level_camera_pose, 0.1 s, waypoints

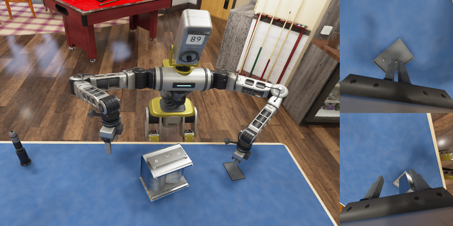R -163 737 662, 0 100 0, 15 0 99, 72. L 454 950 778, -1 100 0, 59 0 81, 10. Base. Camera 1759, 7 63 77, 99 -11 0
R459684416500600500515500599072 L613738444499600500559500581010 B500500500

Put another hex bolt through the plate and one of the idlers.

R459684415501600500515500599071 L614738444499600500558500581010
